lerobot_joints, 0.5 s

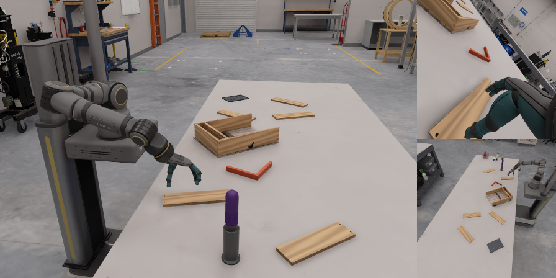R joints 109 75 78 106 -53 45 -44, 399 -259 67, 1 0 -100, 91 41 1, 76, tips 13 -5 104, 17 84 105, 4 84 105. Torso joints 506. Base. Camera 643 -1135 607, -16 90 -40, 98 17 -1
{"j1.pos": 108.9, "j2.pos": 75.2, "j3.pos": 78.4, "j4.pos": 106.1, "j5.pos": -53.2, "j6.pos": 44.7, "j7.pos": -43.6, "grip.pos": 94, "thumb_x.pos": 12.8, "thumb_y.pos": -4.7, "thumb_z.pos": 104.2, "index_x.pos": 17.5, "index_y.pos": 84.0, "index_z.pos": 105.3, "middle_x.pos": 3.6, "middle_y.pos": 83.6, "middle_z.pos": 105.0, "t1.pos": 505.7, "forward.pos": 0.0, "left.pos": 0.0, "turn_left.pos": 0.0}

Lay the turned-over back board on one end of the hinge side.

{"j1.pos": 100.2, "j2.pos": 82.4, "j3.pos": 81.5, "j4.pos": 92.5, "j5.pos": -48.7, "j6.pos": 62.5, "j7.pos": -66.2, "grip.pos": 94, "thumb_x.pos": 12.9, "thumb_y.pos": -5.0, "thumb_z.pos": 104.2, "index_x.pos": 17.4, "index_y.pos": 84.0, "index_z.pos": 105.2, "middle_x.pos": 3.6, "middle_y.pos": 83.3, "middle_z.pos": 104.7, "t1.pos": 505.4, "forward.pos": 0.0, "left.pos": 0.0, "turn_left.pos": 0.0}
